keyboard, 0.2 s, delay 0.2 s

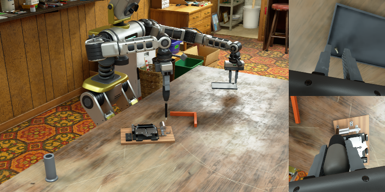R 86 632 1637, 6 100 1, 13 0 -99, 32. L 517 827 2210, 0 100 0, -100 0 9, 22. Base. Camera 853, -1 38 92, 100 2 0

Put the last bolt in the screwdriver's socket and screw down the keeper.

R> x32 L> a1 f3 x6
